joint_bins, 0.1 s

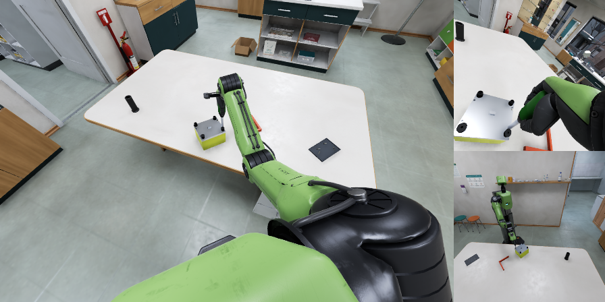R joints 39 7 80 -82 12, 673 -226 978, 1 2 -100, 97 -24 1, 28, tips 15 23 124, 23 66 125, 6 67 125, -10 43 56. Torso joints 762. Base. Head -22 56. Camera 115 -26 1505, 52 -21 -83, -38 -93 0

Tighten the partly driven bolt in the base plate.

128 128 128 128 128 34 128 128 128 128 128 128 128 128 128 128 128 128 128 128 128 128 128 128
